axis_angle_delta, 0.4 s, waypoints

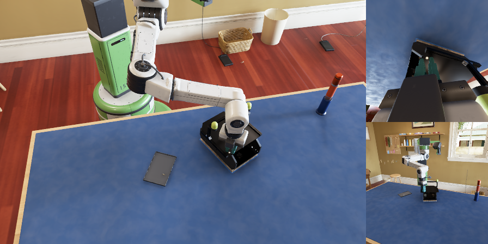R 886 -77 876, -5 11 -99, -92 -40 0, 12. Base. Camera 1266 -677 1819, -49 44 -75, 67 74 0

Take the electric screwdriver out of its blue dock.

position: 0.0 0.0 0.4; gripper: 1.2
base: 0.0 0.0 0.0
